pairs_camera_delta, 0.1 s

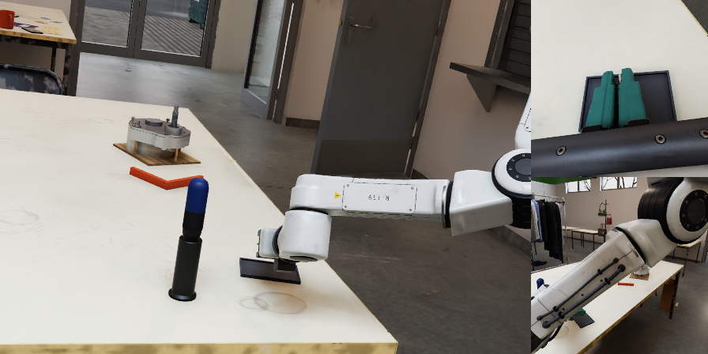R 14 139 1395, -23 19 95, 97 12 21, 8. Base. Camera 553, 17 -95 -27

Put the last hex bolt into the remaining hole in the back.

position x=+0 y=+0 z=+1 rotation rx=-0.1 ry=+0.1 rz=+0.0 grip=-8 | base forward=+6 left=-20 turn_left=+0.0
